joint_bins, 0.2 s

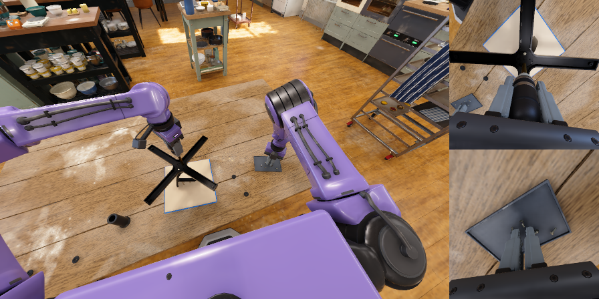R joints 106 -4 -26 92 67 -44 173, 442 -368 28, -11 9 -99, -63 -78 0, 10. L joints 117 30 69 105 -41 -93 41, 459 71 310, 0 0 -100, 82 58 0, 35. Torso joints 809. Base. Camera 118 -19 753, 54 -15 -83, -27 -96 0

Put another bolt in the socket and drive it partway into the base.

128 128 128 128 128 128 128 27 128 128 128 128 128 128 128 67 128 128 128 128
